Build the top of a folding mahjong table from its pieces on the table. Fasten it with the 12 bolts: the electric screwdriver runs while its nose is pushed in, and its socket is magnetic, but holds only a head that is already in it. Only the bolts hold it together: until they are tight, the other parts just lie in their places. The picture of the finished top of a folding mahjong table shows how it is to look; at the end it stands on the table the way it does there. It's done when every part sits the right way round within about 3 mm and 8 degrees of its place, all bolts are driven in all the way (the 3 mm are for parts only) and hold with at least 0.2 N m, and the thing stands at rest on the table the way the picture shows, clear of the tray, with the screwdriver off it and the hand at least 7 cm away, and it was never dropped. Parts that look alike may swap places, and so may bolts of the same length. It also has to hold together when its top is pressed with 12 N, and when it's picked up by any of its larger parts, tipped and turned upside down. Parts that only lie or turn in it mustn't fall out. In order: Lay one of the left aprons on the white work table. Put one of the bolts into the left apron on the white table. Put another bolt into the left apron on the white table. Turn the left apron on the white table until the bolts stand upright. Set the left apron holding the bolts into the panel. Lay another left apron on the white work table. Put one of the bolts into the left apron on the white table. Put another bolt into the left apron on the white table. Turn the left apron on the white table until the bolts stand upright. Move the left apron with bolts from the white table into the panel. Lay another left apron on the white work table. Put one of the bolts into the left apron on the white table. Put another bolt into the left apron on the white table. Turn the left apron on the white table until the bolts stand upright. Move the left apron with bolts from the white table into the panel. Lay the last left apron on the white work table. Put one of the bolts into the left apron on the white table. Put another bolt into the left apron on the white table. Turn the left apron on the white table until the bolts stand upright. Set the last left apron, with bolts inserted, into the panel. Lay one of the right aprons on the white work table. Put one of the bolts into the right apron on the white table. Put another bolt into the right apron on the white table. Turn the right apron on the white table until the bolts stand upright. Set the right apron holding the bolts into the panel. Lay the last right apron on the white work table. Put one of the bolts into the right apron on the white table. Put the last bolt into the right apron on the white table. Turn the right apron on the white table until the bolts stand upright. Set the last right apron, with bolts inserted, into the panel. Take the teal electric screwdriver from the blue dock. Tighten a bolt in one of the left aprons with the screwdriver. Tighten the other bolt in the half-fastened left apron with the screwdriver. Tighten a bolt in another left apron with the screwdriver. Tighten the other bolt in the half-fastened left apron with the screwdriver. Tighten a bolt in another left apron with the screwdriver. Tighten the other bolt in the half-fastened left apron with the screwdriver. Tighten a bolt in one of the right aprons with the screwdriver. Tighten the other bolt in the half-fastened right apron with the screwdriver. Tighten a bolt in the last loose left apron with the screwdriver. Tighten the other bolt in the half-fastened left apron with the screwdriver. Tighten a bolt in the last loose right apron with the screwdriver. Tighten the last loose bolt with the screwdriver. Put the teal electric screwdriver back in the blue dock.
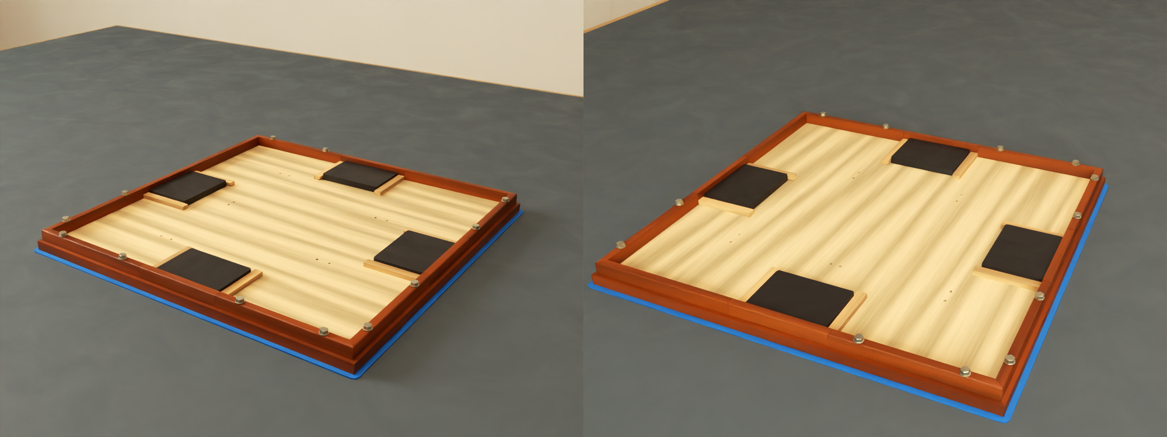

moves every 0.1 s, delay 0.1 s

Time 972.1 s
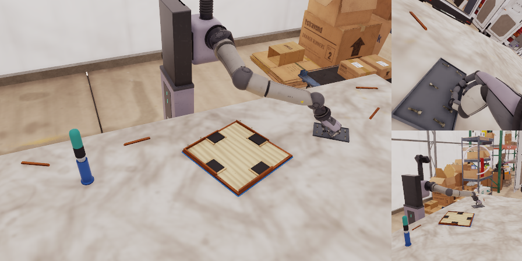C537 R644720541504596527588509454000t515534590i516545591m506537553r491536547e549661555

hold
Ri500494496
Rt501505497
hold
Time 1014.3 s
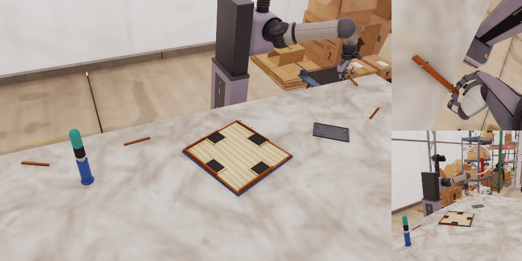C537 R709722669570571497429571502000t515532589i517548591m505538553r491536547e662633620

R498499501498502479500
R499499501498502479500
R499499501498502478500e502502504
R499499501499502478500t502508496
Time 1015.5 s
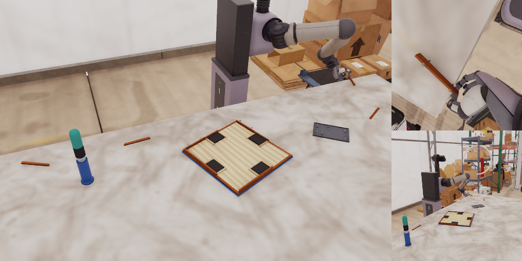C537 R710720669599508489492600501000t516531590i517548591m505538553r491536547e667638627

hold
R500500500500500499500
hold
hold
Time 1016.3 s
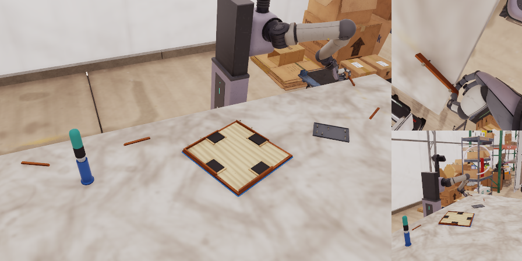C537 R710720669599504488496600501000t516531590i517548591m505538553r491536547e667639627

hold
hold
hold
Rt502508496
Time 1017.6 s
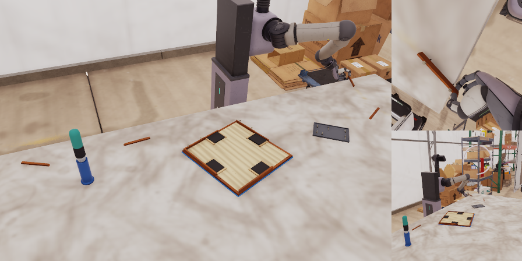C537 R710719669599502489498600504000t516531590i517548591m505538553r491536547e667640626

R499500501
R499502501
R498503501
R499503501
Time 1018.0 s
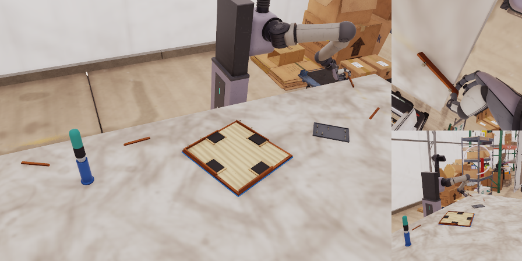C537 R710720669599500489500600507000t516531590i517548591m505538553r491536547e667641626

R499502500
R499502500
hold
hold
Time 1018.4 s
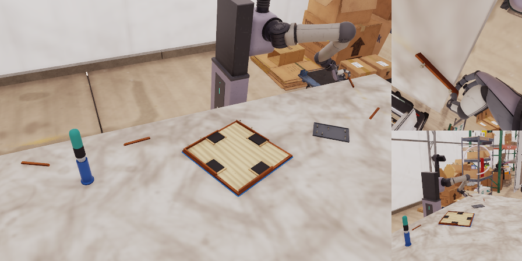C537 R710721669599500489501600507000t516531590i517548591m505538553r491536547e667641626

hold
hold
hold
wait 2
Rt501507497i500493496
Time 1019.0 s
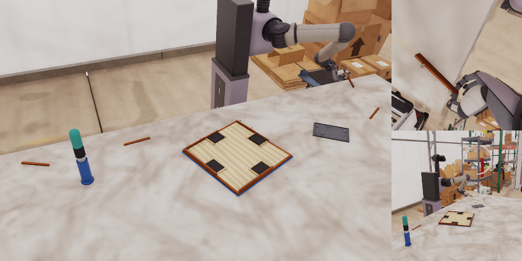C537 R710721669599500489500600507000t516531590i517548591m505538553r491536547e667642626

Rt501505498i500494497
Rt501504498i500495497
R500499501t501503499i500497498
Rt501503499i500498499
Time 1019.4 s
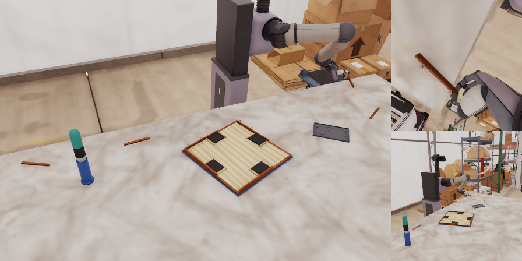C537 R710721669599500489500600507000t516530590i516548591m505538553r491536547e667642626

Rt500501500i500499500
Rt500499500i501500500
Ri500501500
hold
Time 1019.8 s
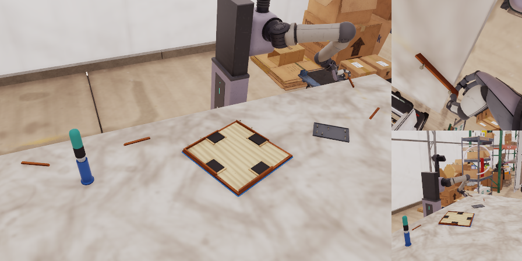C537 R710721669599500489500600507003t515529591i516550591m505538553r491536547e667641627

Rt501499500i500501500
Rt500494501i500505500m500499501r500499501
Rt499493500i499507500m500499504r500499504
Rt499496500i499505500m500500505r500498505
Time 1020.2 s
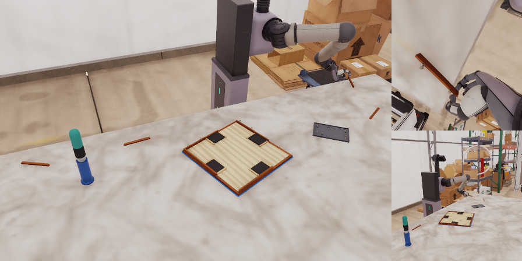C537 R710721669599500489500600507009t516524591i515554591m505537554r491535548e667641627

Ri499502500m500500505r500498505
Rm500500505r500499504
Rm500499504r500500503
Rm500499503
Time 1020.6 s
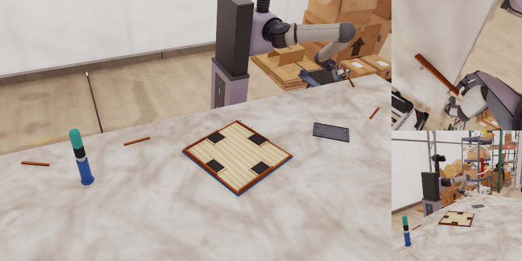C537 R710721669599500489500600507011t515523591i515556591m505537560r491534554e667641627

hold
Rr500500501
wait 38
R497499501
R493499501
R487500502
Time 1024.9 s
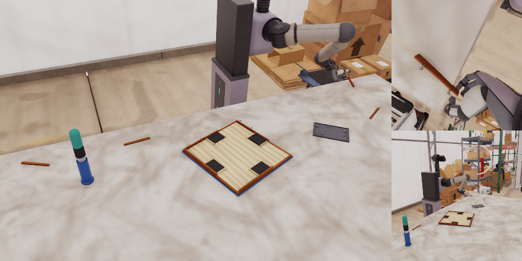C537 R710721669599500489500600507010t515523591i515556591m505536562r491534556e667641627

R482499502500500501500
R483495502500501507500e497494494
R486488502500503516500
R493481502499504526500
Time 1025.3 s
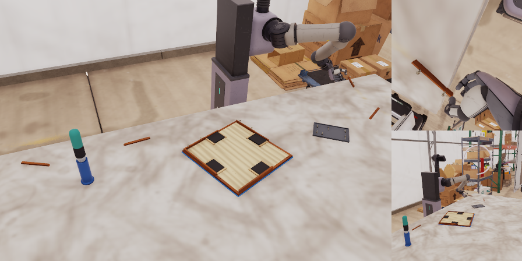C537 R704720670599505488496600507010t515523591i515556591m505536562r491534556e667641626

R497477501499504533500e483468483
R503478501502503537500
R507481501505502539500e486484484
R511484501507502539500
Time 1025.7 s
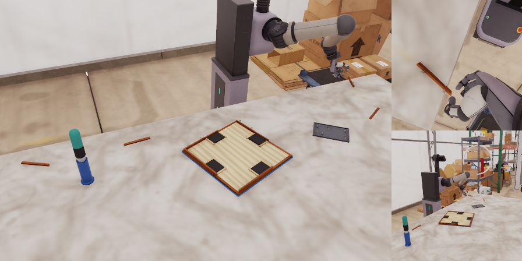C537 R703715669589542484459591507010t515523591i515556591m505536562r491534556e662631621

R513487501508501539500
R514488501508501539500e506512502
R513490500509501538500
R510492498510509531500
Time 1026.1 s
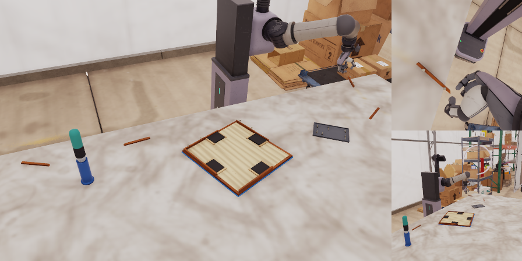C537 R707712670561579487423562514010t515523591i515556591m505536562r491534556e661631619

R506494496509519521500
R502496494506530512500
R500496492504536508500
R500497491503539506500
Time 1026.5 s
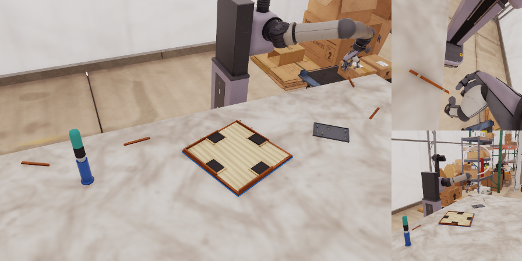C537 R708710668535592485416538539010t515523591i515556591m505536562r491534556e663635621

R500497491503539505500
R500498491503539504500
R500498491504539503500e489504481
R499498490505539502500
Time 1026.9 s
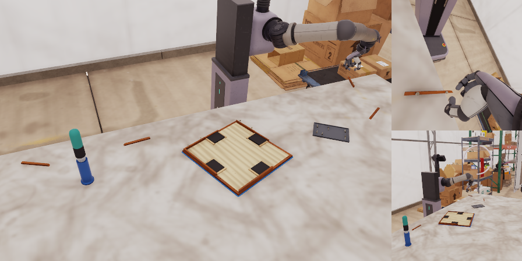C537 R708710664518595474445531578010t515523591i515556591m505536562r491534556e661636615

R499498490506539502500
R499497489506539502500
R500497490506539502500
R500497489505540501500
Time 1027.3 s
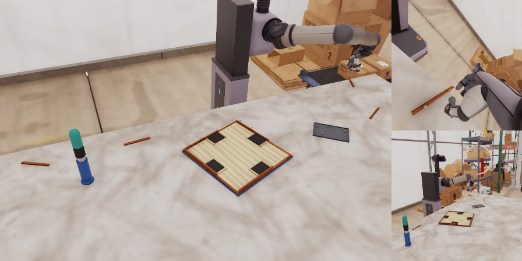C537 R708709660505597475481525595010t515523591i515556591m505536562r491534556e657637609

R499498489505540500500
R499498489505539498500e478504475
R499498489506539498500
R499498489506539497500
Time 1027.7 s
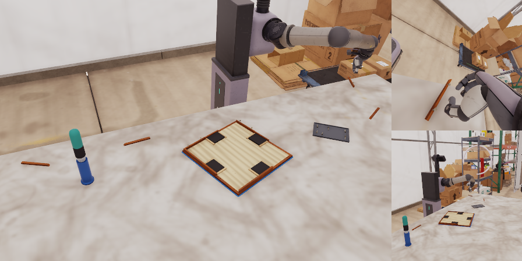C537 R708709656493598483533518593010t515523591i515556591m505536562r491534556e649637599

R498498490505539497500
R498498490505539497500
R498498490505540497500e481506484
R498498490504540496500
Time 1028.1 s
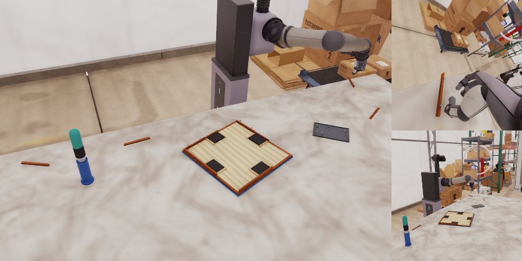C537 R707708652491599492572512568010t515523591i515556591m505536562r491534556e641639593

R498498490503540495500e485512487
R498498490502539494500
R498498490502538494500
R498498491501534495500
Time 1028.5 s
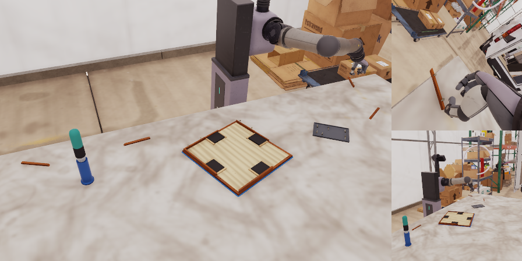C537 R707708649494600498594507534010t515523591i515556591m505536562r491534556e638642589

R499498493501529496500
R499498495501521497500
R499499497500514498500
R500499498500508498500
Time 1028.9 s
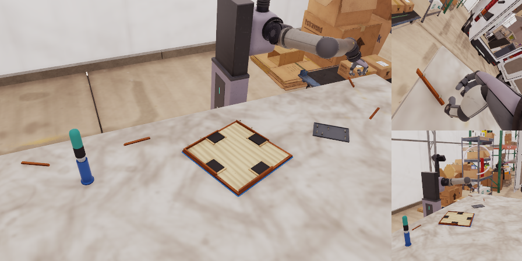C537 R706708646498600501600502502010t515523591i515556591m505536562r491534556e637643589

R500499500
R500499501500501500500
hold
hold
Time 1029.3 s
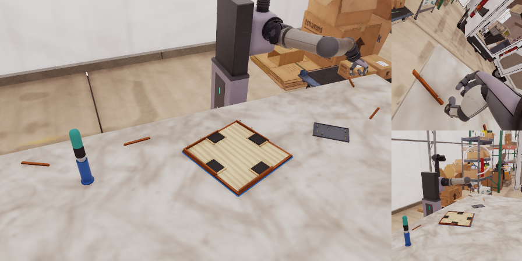C537 R706708646499600501600501497010t515523591i515556591m505536562r491534556e637642589

hold
Rt500499501i500501502m500500501
Rt500493508i500509510m499501512
Rt500481513i501521514m499510529
Rt499473511i504528509m499535539
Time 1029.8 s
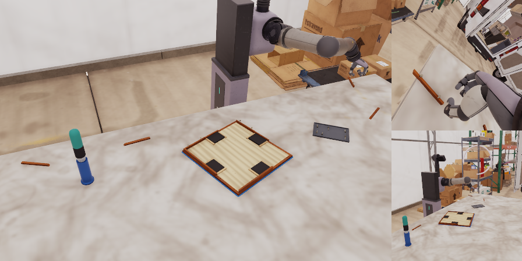C537 R706708646499600501600501497024t515516599i514567602m504537576r491534556e638642589

Rt499474504i505520503m501547529
Rt498484500i504511499m501541513
Rm501524502
hold
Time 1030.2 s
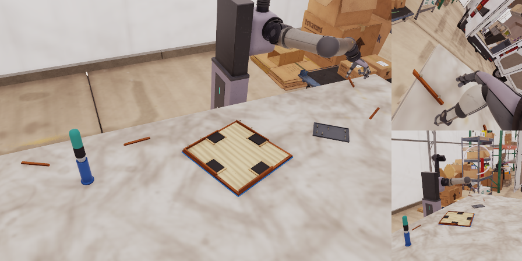C537 R706708646499600501600501497081t513491604i519588605m505583606r491534556e638642589

hold
R499501501t500511501i501493500m500490500
R499502501i501489500m500488500
R499505501t500514501i500490500m500489500
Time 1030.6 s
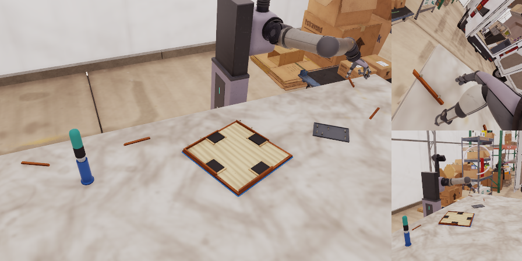C537 R706708646499600501600501497070t513498605i520579606m505581606r491534556e638642589

R500506501t500511500i500490500m500488500
R500507500t500511500i500489500m500488500
R500507501t500511500i500489500m500488500
R500506501t500511500i500489500m500488500
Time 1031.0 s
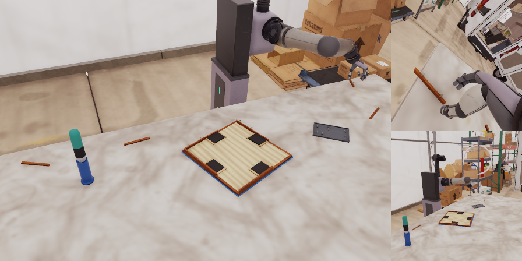C537 R706710646499600501600501497046t513510605i520568606m505568606r491534556e638642589

R500505501t500510500i500488500m500487500
R500504501t500510500i500488500m500488500
Rt500509500i500493500m500494500
Rt500505500i500496500m500497500
